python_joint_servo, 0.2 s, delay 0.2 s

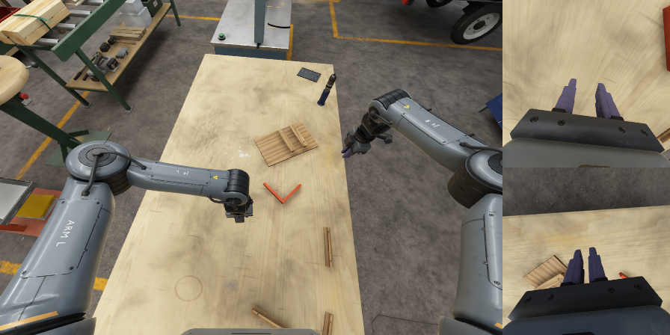R joints 92 37 -118 53 -69 17 20, 605 -421 142, 1 -1 -100, -100 1 -1, 14. L joints 84 15 -112 109 -69 -13 6, 350 44 79, 0 0 -100, 7 -100 0, 38. Torso joints 436. Base. Head 0 64. Camera 221 0 787, 44 0 -90, 0 -100 0
right.servo_j([1.607, 0.648, -2.059, 0.929, -1.198, 0.290, 0.344])
right.gripper.move(0.014)
left.servo_j([1.463, 0.266, -1.962, 1.896, -1.205, -0.225, 0.110])
left.gripper.move(0.038)
torso.move(0.436)
base.move(0.000, 0.000, 0.000)
head.move(0.002, 1.118)

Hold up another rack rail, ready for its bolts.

right.servo_j([1.608, 0.644, -2.061, 0.919, -1.199, 0.294, 0.339])
left.servo_j([1.464, 0.263, -1.961, 1.891, -1.204, -0.224, 0.109])
base.move(-0.029, 0.034, -0.027)
head.move(0.004, 1.118)
